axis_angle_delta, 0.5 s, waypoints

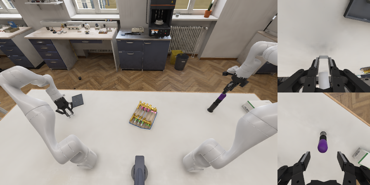R 479 -639 263, 0 0 -100, 50 -86 0, 71. L 385 601 48, -40 -42 -82, 64 -77 8, 25. Camera -81 2 826, 68 2 -73, 3 -100 0

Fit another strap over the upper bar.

left position: 1.6 -10.7 2.2; rotation: -0.53 -0.45 -0.72 37.0; gripper: 1.5
